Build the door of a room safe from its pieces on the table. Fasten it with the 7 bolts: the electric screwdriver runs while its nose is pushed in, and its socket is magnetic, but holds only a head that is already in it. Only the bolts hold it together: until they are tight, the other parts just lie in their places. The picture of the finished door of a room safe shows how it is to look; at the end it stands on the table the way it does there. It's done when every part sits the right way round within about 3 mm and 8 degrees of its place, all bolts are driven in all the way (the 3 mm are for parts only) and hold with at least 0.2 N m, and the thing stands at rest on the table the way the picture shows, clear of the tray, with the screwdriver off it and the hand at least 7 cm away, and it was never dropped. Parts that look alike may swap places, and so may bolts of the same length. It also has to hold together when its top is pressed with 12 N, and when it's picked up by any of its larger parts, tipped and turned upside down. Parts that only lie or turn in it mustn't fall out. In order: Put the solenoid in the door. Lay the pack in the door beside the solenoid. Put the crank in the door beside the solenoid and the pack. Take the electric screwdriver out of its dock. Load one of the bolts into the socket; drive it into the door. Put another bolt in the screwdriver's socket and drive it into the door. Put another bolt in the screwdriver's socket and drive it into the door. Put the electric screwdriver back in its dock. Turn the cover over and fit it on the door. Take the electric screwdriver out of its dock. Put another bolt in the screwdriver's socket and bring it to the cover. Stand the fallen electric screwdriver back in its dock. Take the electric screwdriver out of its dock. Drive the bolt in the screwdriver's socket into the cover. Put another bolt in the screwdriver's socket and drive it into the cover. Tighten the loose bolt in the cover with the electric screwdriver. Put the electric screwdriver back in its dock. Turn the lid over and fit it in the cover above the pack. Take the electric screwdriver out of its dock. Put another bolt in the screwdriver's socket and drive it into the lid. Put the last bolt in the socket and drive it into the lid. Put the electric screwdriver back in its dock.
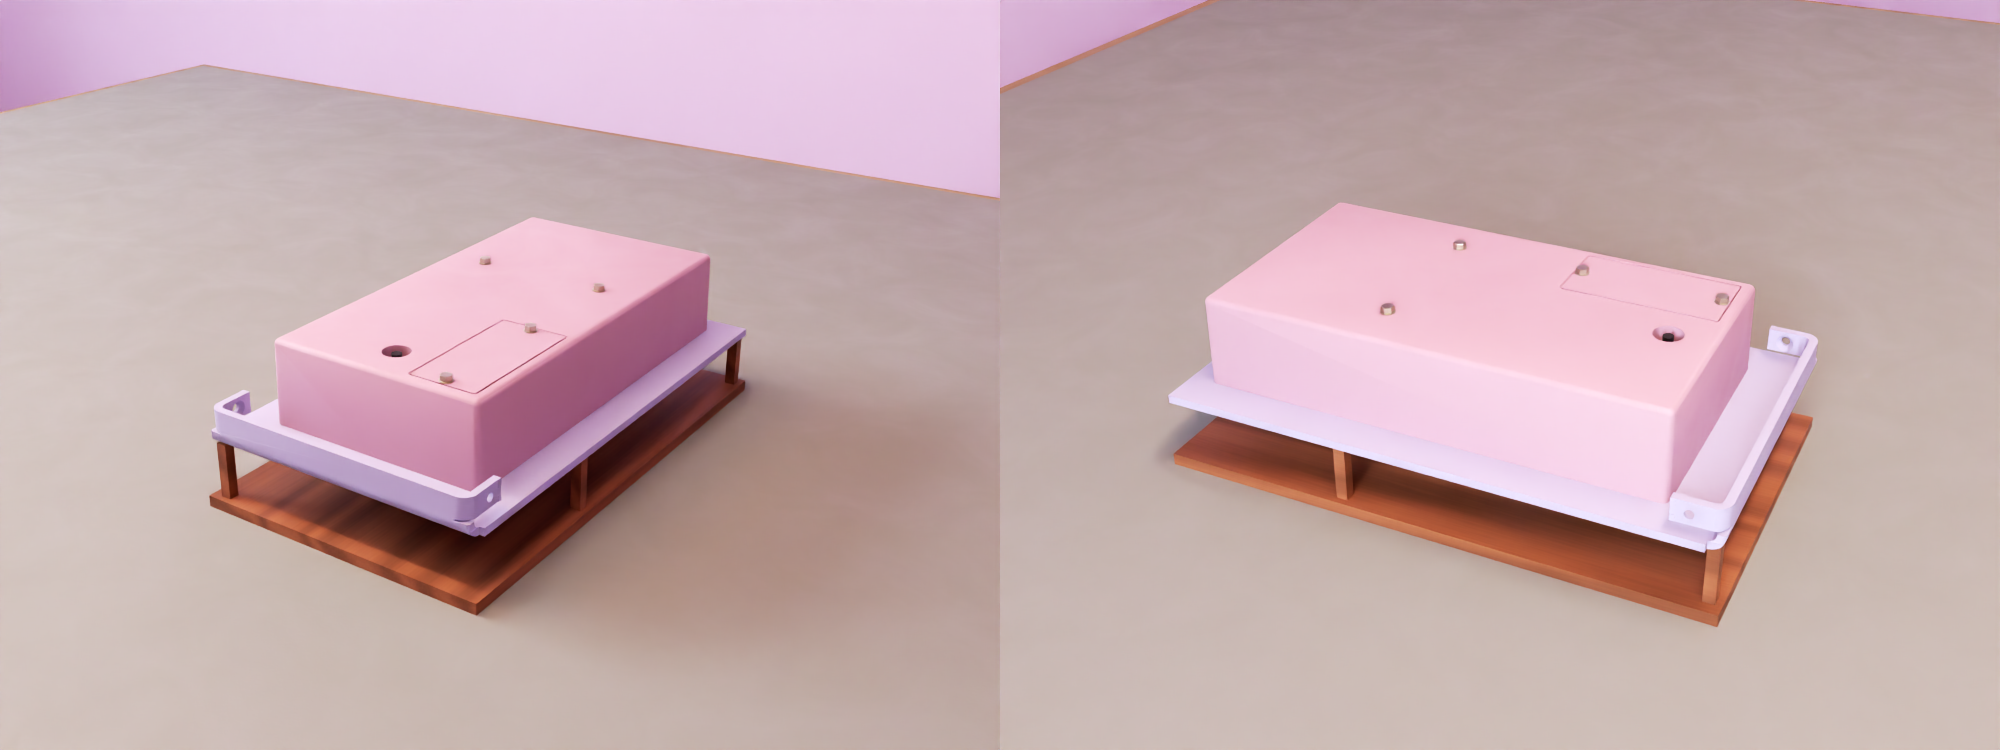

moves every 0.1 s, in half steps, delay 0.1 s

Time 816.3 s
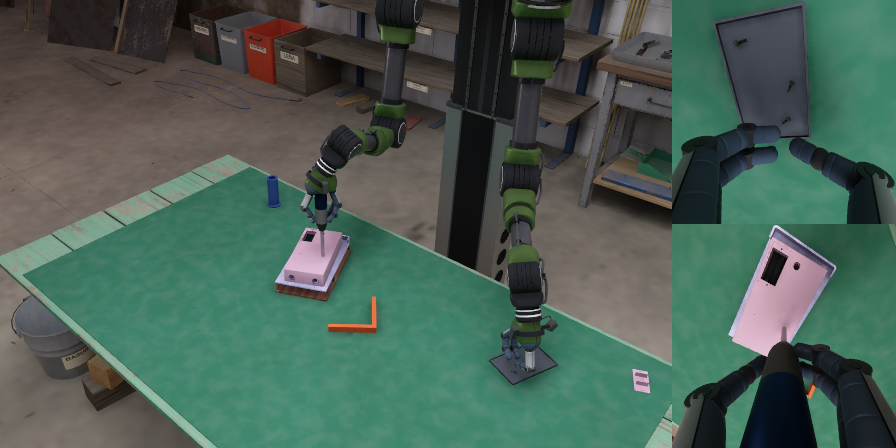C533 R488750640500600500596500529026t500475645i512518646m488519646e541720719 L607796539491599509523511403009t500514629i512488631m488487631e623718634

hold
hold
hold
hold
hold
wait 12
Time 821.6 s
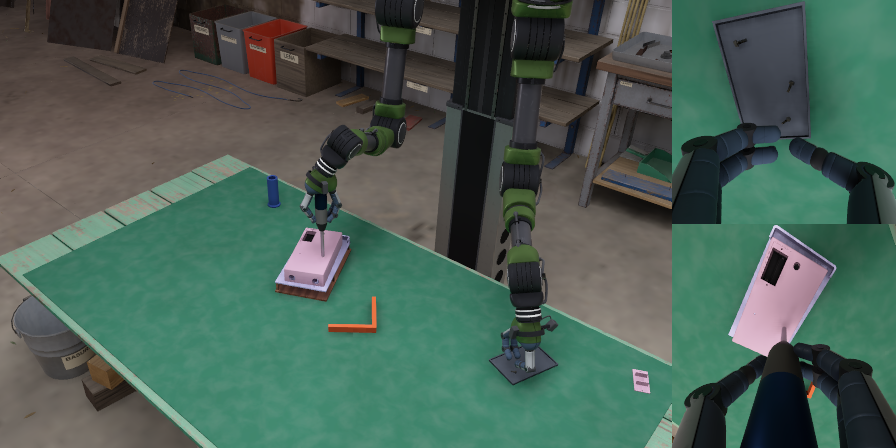C533 R488750640500600500596500529026t500476645i512518646m488519646e541720719 L607796539491599509523511403009t500514629i512488631m488487631e623718634

hold
hold
hold
Ri500484494
hold
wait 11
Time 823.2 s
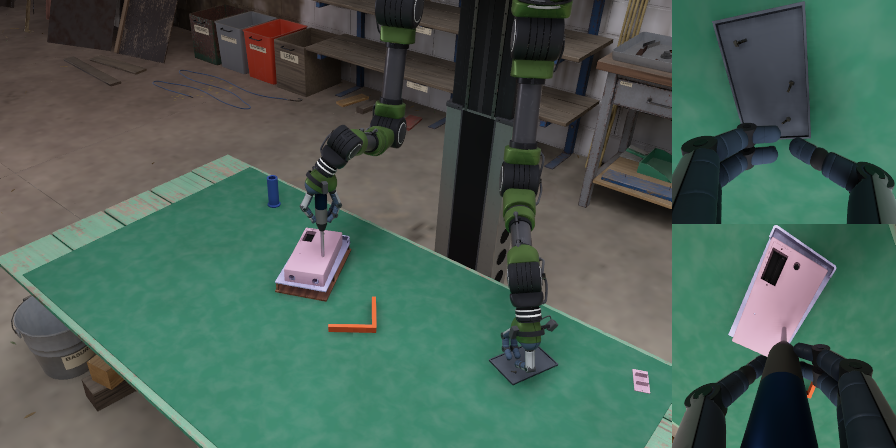C533 R488750640500600500596500529026t500476645i512519646m488519646e541720719 L607796539491599509523511403009t500514629i512488631m488487631e623718634

hold
hold
hold
hold
hold
hold
hold
hold
hold
hold
hold
hold
hold
hold
hold
hold
hold
hold
hold
hold
hold
hold
hold
hold
hold
hold
hold
hold
hold
hold
hold
hold
Rt500522491
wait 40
Ri500484495
hold
hold
hold
hold
hold
hold
hold
hold
hold
hold
hold
hold
hold
hold
hold
Rm500484494
hold
hold
hold
hold
hold
hold
hold
hold
hold
hold
hold
hold
hold
hold
hold
hold
hold
hold
hold
hold
Rt500521492
hold
hold
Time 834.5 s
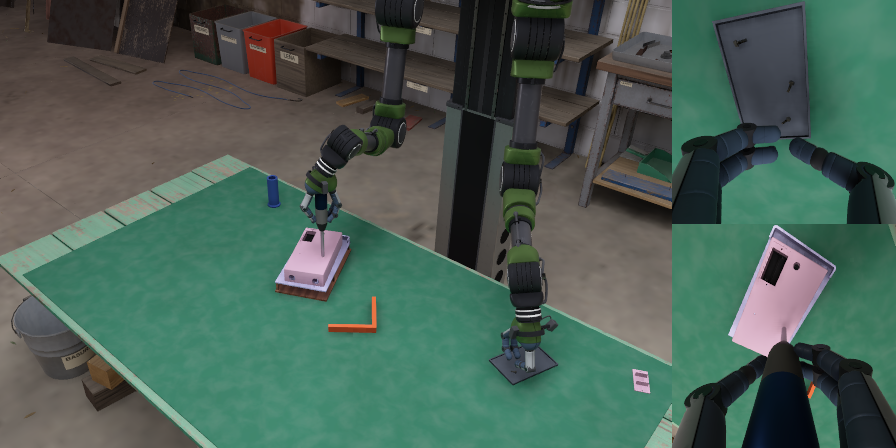C533 R488750640500600500596500529026t500476644i512519646m488519646e541720719 L607796539491599509523511403009t500514629i512488631m488487631e623718634

hold
hold
hold
hold
hold
hold
hold
hold
Ri500483494
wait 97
R499494504
R499492504
R501492504
R502492502
R502492502
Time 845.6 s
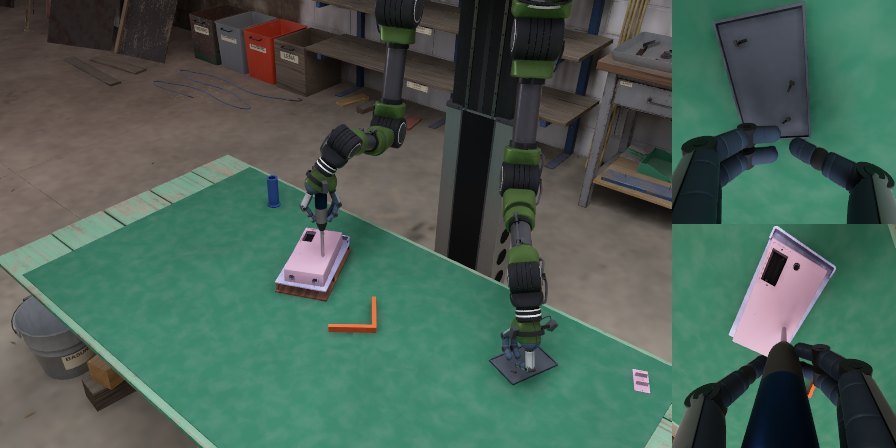C533 R488749640500600500596500529026t500476644i512519646m488519646e541720719 L607796539491599509523511403009t500514629i512488631m488487631e623718634

R502492502
R500492502
R499492504
hold
hold
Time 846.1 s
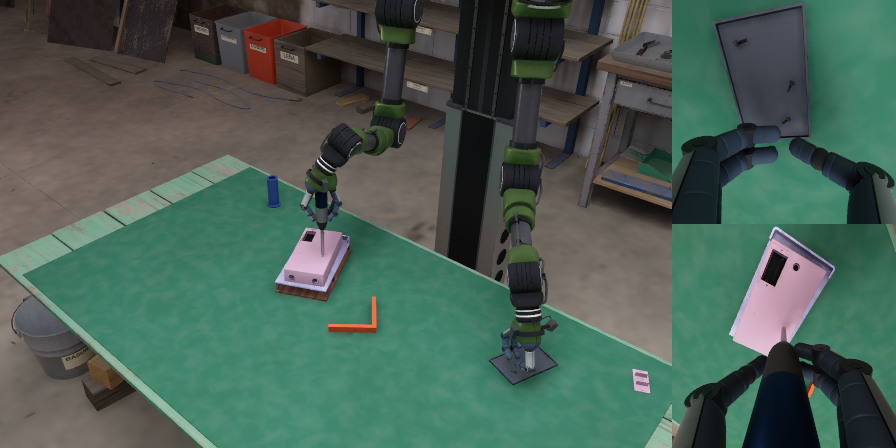C533 R488748640500600500596500529026t500476644i512519646m488519646e541720719 L607796539491599509523511403009t500514629i512488631m488487631e623718634

R502496502
hold
hold
hold
hold
